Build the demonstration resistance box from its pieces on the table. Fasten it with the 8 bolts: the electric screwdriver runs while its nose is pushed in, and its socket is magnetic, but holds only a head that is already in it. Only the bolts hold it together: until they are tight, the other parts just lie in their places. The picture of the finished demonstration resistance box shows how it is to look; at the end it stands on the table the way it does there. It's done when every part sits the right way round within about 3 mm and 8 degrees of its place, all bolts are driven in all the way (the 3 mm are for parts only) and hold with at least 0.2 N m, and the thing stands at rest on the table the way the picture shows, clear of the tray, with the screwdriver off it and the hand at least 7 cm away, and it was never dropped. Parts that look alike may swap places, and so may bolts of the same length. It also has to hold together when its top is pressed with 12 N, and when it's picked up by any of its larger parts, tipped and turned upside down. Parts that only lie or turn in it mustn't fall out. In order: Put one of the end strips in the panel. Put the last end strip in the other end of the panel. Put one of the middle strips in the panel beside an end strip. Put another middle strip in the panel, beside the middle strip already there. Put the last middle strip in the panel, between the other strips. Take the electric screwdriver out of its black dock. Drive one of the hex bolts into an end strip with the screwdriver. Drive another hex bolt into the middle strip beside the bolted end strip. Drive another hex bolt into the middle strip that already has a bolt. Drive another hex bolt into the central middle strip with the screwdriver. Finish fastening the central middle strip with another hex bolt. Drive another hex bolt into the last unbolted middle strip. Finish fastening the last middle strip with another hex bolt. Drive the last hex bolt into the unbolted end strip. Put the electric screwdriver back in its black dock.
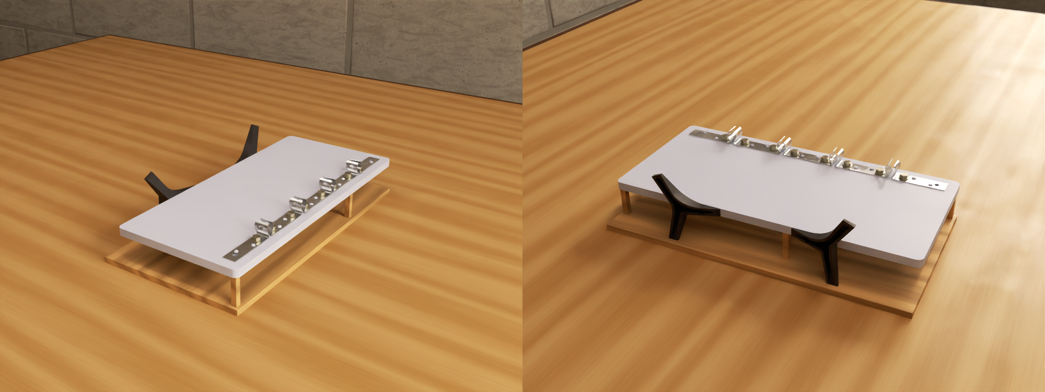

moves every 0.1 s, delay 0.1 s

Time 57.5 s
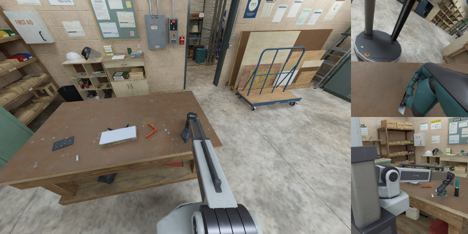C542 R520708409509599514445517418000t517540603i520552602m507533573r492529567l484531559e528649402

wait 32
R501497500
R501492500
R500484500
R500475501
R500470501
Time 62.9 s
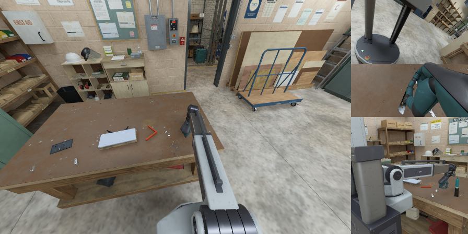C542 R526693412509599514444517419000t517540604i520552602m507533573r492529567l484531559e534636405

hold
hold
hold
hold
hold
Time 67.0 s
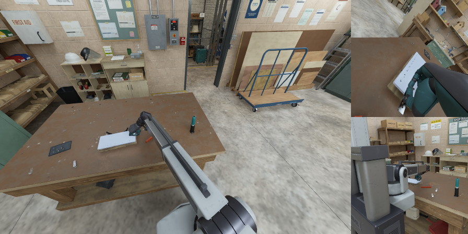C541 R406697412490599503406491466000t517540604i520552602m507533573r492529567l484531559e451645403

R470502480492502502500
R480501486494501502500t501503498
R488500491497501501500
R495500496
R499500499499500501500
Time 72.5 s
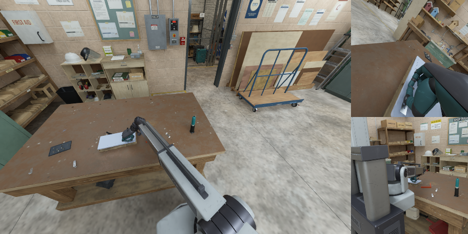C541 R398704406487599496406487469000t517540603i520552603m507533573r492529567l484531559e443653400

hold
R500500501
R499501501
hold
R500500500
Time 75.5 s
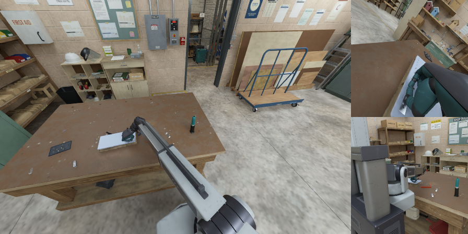C541 R397704406488599496406487469000t518540603i520552602m507533573r492529567l484531559e442653400

Rr499500500l500500501
Rt500499500i500501500r500500499l500499500
Rt500498501r500500499
Rt500497501i499502501
Rt500494501i499504501
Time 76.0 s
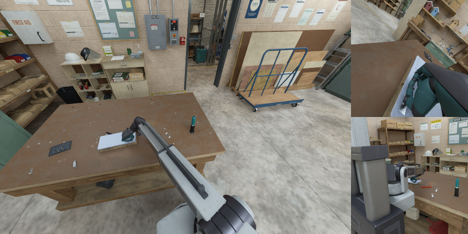C541 R397704406488599496406487469000t517539602i520554603m507533573r492529567l483530558e442653400

Rt500494502
Rt500494502
hold
R502502501t501495502
Rt501495502
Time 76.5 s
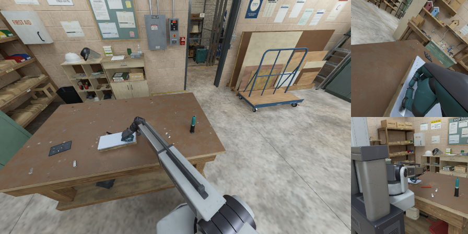C541 R397704406488599496406488469000t517536602i519557603m507533573r492529567l483530558e442652400

R502501501m500500501r500500501l500501501
R502500500
R501498500
R501495501t501497501
R500490502t501499500
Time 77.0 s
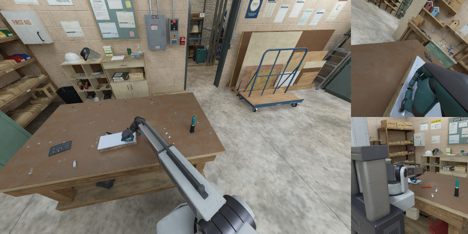C541 R397703406488599496406487469000t518532604i519557603m507533574r492529568l483531559e442652400

R500487504t500502500i500501500m500500502r500500501l500500502
R499487506t500503500i500502500m500502507r500501505l499500506
R498488507t499504500m499503509r499502507l499501508
R499490507i500501501m499503508r499502507l499501507
R500493505m500502506l500501506
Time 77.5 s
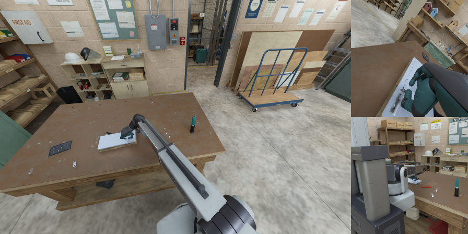C541 R396697409488599496406487469000t517535604i519559604m506535582r491530575l482531567e442646403

R500496503m500501504r500501503l500501502
Rl500501502
hold
Rm500500501l500500502
Rl500500501
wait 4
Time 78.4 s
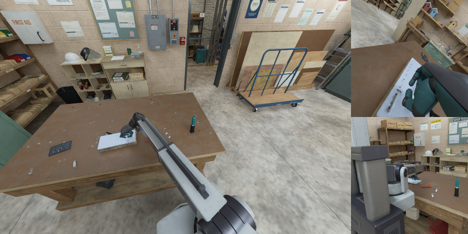C541 R396696409488599496406487469000t517536604i519559604m506536587r491531578l482532570e441646403

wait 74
R501497500
R501493500
R501489501
R501486501
R501486501
R501487501
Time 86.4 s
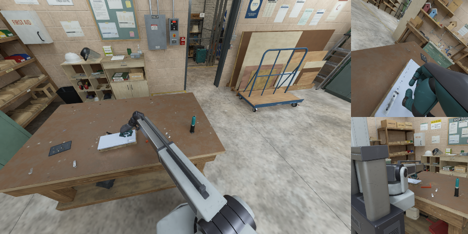C541 R396690409488599496406487469000t517536604i519559604m506536587r491531578l482532570e442641403

R501492500
R501497500
hold
hold
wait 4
B500501500
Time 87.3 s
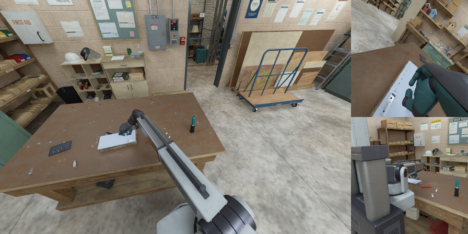C541 R396688409488599496406487469000t517536604i519559604m506536587r491531578l482532570e442639403

B500504500
B501510500
B501516500
B502522500
B502527500
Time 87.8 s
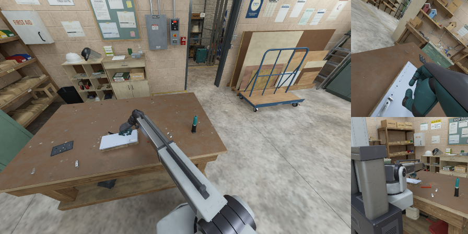C542 R396692406488599496406487469000t517536604i519559604m506536587r491531578l482532570e441643400

B502532500
B503538500
B503543500
B503548500
B504552500
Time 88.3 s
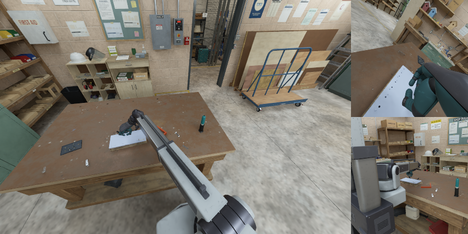C542 R390690405488599496406487468000t517536604i519559604m506536587r491531578l482532570e438640400

B504556500
B504559500
B504563500
B504565500
B505567500
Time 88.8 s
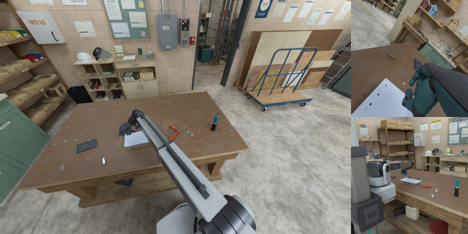C542 R393696400488599496406487468000t517536604i519559604m506536587r491531578l482532570e439646394

B505569500
B505570500
B505570500
B505570501
B505570501
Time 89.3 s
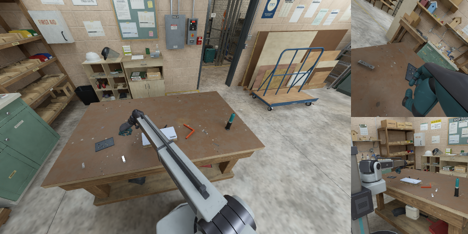C542 R385693403488599496406487468000t517536604i519559604m506536587r491531578l482532570e435643398

B505569500
B504567500
B504565500
B504563500
B504560500
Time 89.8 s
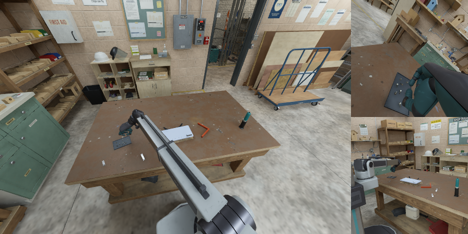C542 R391692407488599496406487468000t517536604i519559604m506536587r491531578l482532570e437643402

B504556500
B504553500
B504549500
B503544500
B503539500
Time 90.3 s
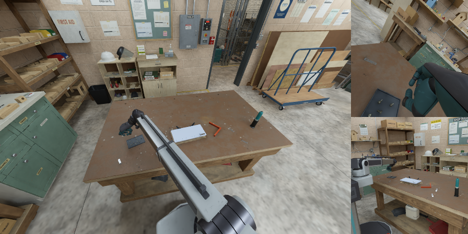C542 R395690406488599496406487467000t517536604i519559604m506536587r491531578l482532570e441640401

B502534500
B502528500
B502522500
B501517500
B500511500
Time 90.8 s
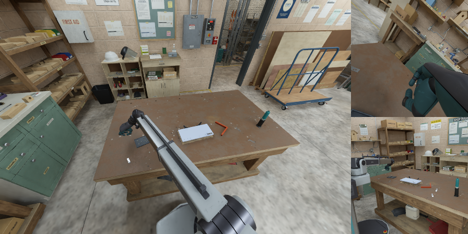C542 R395691407488599496406487469000t517536604i519559604m506536587r491531578l482532570e441642400

B500505500
hold
hold
hold
hold
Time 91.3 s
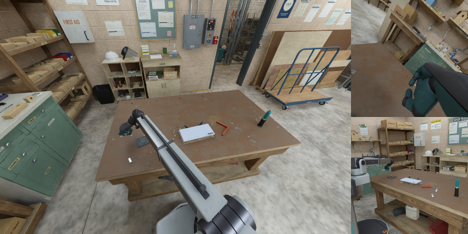C542 R400694401488599496406487468000t517536604i519559604m506536587r491531578l482532570e445645396

hold
hold
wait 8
R501500497
R502501492500499499500i499501500
R503503483500498498500t500498500i499502500
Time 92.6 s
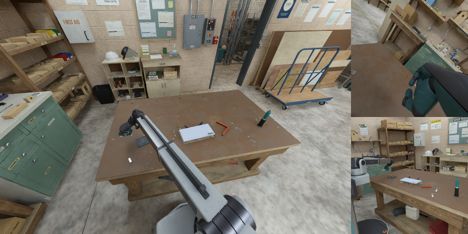C542 R400695400488599496406488467000t517536604i519560604m506536587r491531578l482532570e445645394

R505505474501498498500
R507506465501497497500
R509507459501496496500
R511508457501496495500
R511508457501496496500
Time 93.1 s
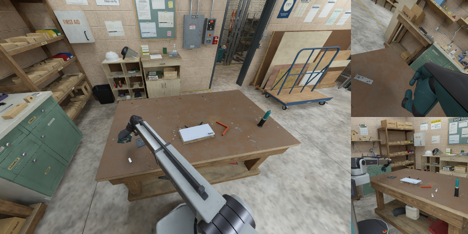C542 R404699381495600498408494462000t517534603i518561604m506536587r491531578l482532570e446647377

R511507461501496496500
R510506467501496497500
R508505477500497497500
R506503486
R503501493
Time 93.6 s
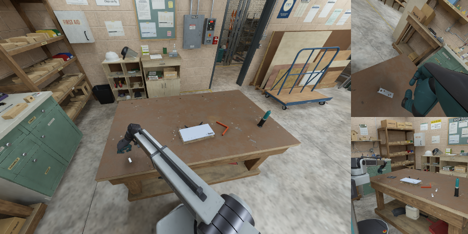C542 R409702365500600499410500457000t517534603i518561604m506536587r491531578l482532570e449648363

hold
hold
hold
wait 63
R502500501500501499500
R505500500498503498500
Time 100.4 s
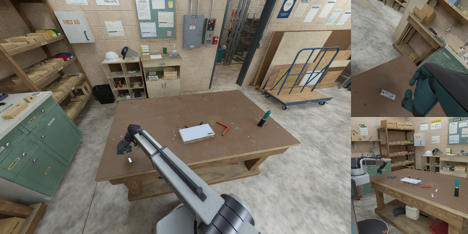C542 R409702365501600499410500457000t517534603i518561604m506536587r491531578l482532570e449648362

R511500499495508495500
R517501499492513492500
R521501498489517490500
R525501497488520488500
R527501496488521486500
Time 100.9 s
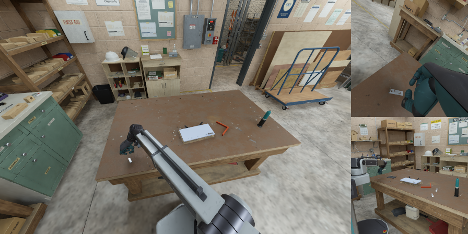C542 R419702363513597481402510481000t517534603i518561604m506536587r491531578l482532570e454647362

R526501496488522486500
R524501496488522487500
R524502497488523487500
R524502497489523486500
R523502497490523486500
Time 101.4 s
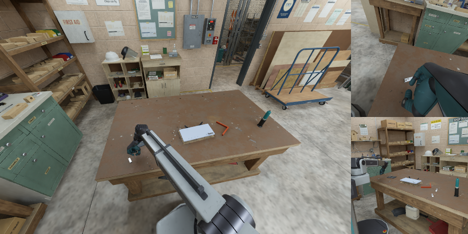C542 R431703360522587455406531514000t517534603i518561604m506536587r491531578l482532570e463648362

R523502497490523486500
R523502498491523486500
R522502498492523486500
R521502498492523486500
R521502498492524486500
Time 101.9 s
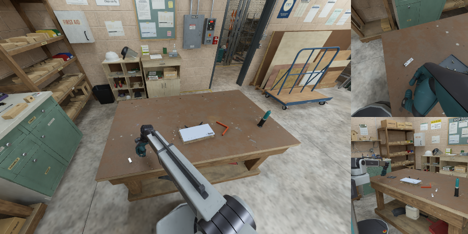C542 R444704357517570431434560545000t517534603i518561604m506536587r491531578l482532570e470648361

R522502499493524486500
R522502499494524486500
R521502499494524486500
R521502499494524486500
R521501499495524486500
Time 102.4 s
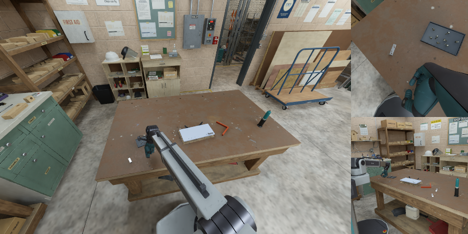C542 R454705356498558419477579557000t517534603i518561604m506536587r491531578l482532570e478649360

R521501500496524486500
R521501500496524485500
R521501500496524485500
R522501500497524485500
R523501500498524485500
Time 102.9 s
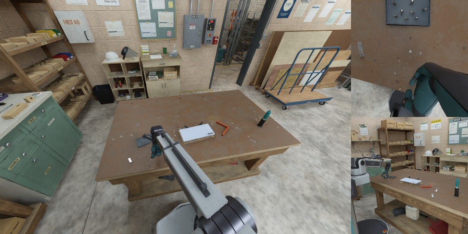C542 R463705355478556420520583552000t517534603i518561604m506536587r491531578l482532570e485649358

R523501500498524485500
R523501500498524485500
R523500500499524485500
R524500500500524485500
R525500499500524485500
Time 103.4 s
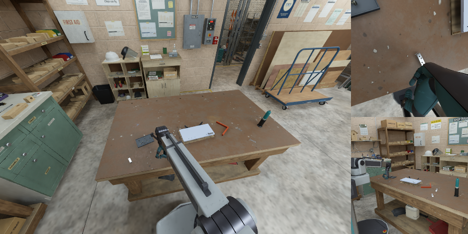C542 R475706355460563433562572531000t517534603i518561604m506536587r491531578l482532570e492648356

R525500499500523485500
R525500499500523484500
R525500499501524484500
R526500498502524484500
R527500498502523484500
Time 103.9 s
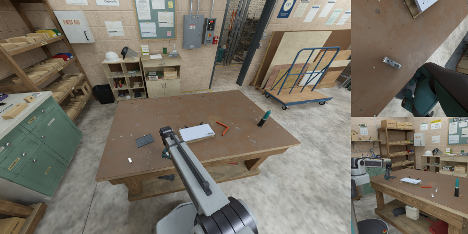C542 R488706355454576454586551497000t517534603i518561604m506536587r491531578l482532570e499647353

R527500499502523483500
R527500499503523483500
R527500497503523483500
R527500496503523483500
R527500495504522483500
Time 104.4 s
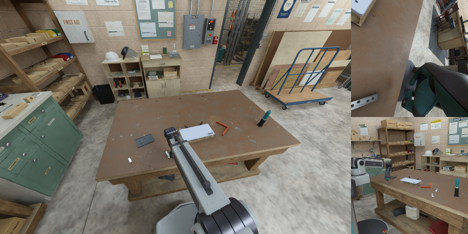C542 R503707354465591477588524460000t517534603i518561604m506536587r491531578l482532570e505648351

R527501494505522483500
R527501493505522483500
R526500492505521483500
R524500492504519484500
R519501494503515487500
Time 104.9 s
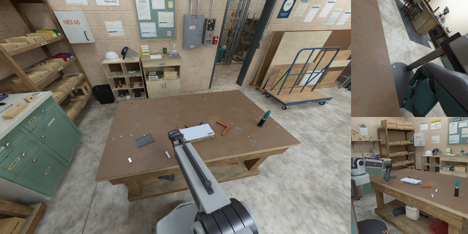C542 R518707351489599496570505428000t517534603i518561604m506536587r491531578l482532570e510650348

R513501496502510491500
R507501498501505495500
R503500500
R501500501500500500500
hold
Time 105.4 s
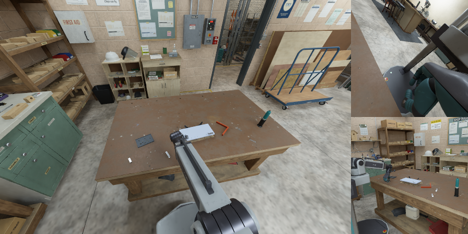C542 R523707349500600500560500420000t517534603i518561604m506536587r491531578l482532570e511651347

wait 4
B500501500
B501505500
B503514500
B506523500
B508532500
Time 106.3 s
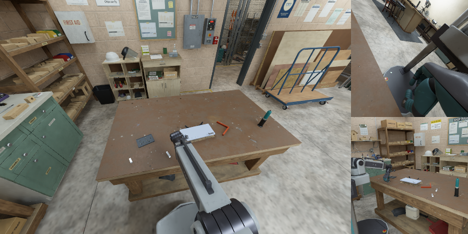C543 R521708350500600500559500419000t517534603i518561604m506536587r491531578l482532570e507651348

B509540500
B511548500
B513554500
B514559500
B515564500
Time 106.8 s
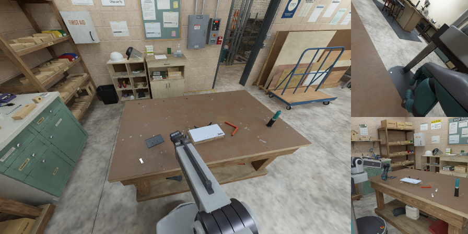C541 R512704355500600500560500420000t517534603i518561604m506536587r491531578l482532570e497647352

B516567500
B516568500
B516568500
B516567500
B515565500
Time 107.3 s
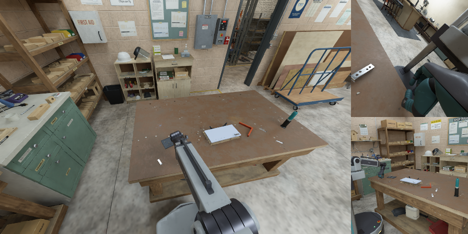C542 R513704354500600500559500419000t517534603i518561604m506536587r491531578l482532570e497647352

B514561500
B513555500
B512549500
B510542500
B508534500
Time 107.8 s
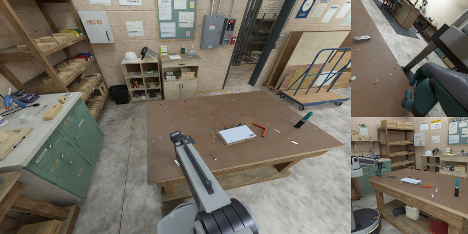C542 R517705354500600499560500420000t517534603i518561604m506536587r491531578l482532570e503649352

B506525500
B503516500
hold
hold
hold
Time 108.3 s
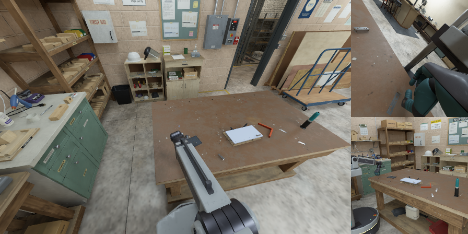C542 R521704353500600500560500420000t517534603i518561604m506536587r491531578l482532570e509648351

hold
hold
hold
hold
hold
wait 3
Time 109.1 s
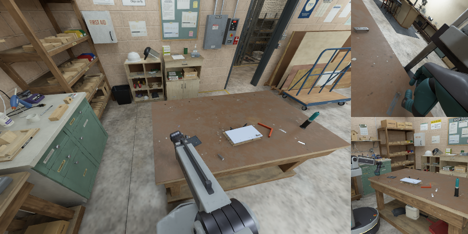C542 R520704353500600500560500420000t517534603i518561604m506536587r491531578l482532570e508648351

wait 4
R500503501
R500506502
R501508502
R501509502
R501509502
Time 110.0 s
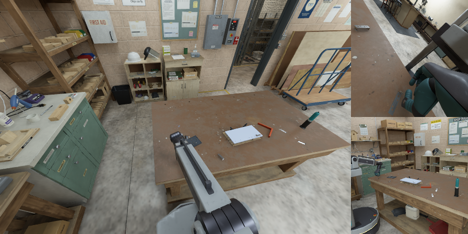C542 R520708354500600499560499420000t517534603i518561604m506536587r491531578l482532570e508650352

R501508502
hold
hold
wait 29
R500501501
R500503501
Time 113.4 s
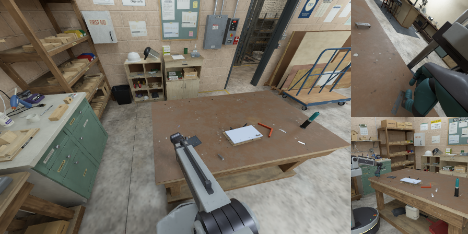C542 R520710354500600500560500420000t517534603i518561604m506536587r491531578l482532570e508652352

R501506501
R501510502
R500513502
R500513502
R500512501
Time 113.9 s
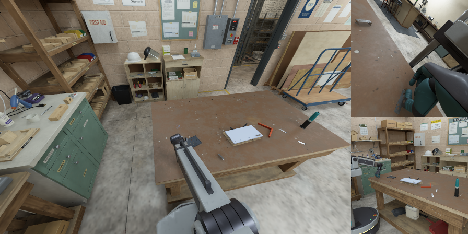C542 R520715355500600499560500420000t517534603i518561604m506536587r491531578l482532570e508657353

R501509501
R501506501
R500503501
R500501501
hold
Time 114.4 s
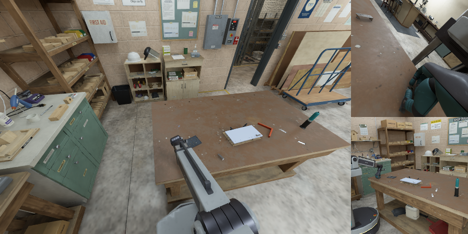C542 R520718355500600500560500420000t517534603i518561604m506536587r491531578l482532570e508659353

Rt500502500i500498499
Rt500505501i501495499
hold
Ri500496499
Rt500502500i500496499
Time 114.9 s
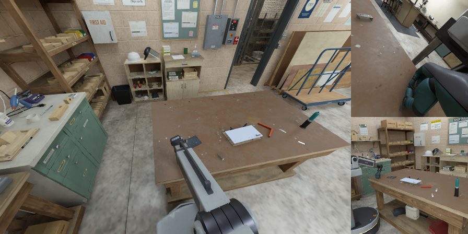C542 R520718355500600500560500420000t517539605i519556603m506536587r491531578l482532570e508659353

Ri500496499
Rt500502499
Ri500500499
Rt501500498i501498498m500500499r500500499
Rt501502498i501496498m500498496r500499496l501499497
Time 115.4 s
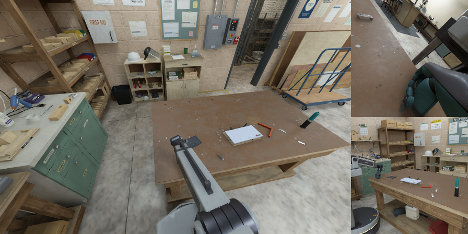C542 R520718355500600500560500420000t517540604i520554602m506536587r491531578l482532570e508659353

Rl501499496
Rm500498496r500499496
Rt500504498i500497498m500498496r500499496l501499496
Rm500498496r500499496l501499496
R501498501m500499496r500499496
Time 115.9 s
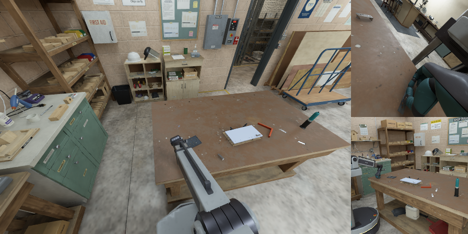C542 R520718355500600500560500420000t518540603i520552602m506533580r492530572l483531564e508659353

R500496501m500499496r500499496l501500497
R500494501m500499496r500499496l501500497
R500491501m500500496r500499496
R501488501r500500496l500501498
R501489501m500500498
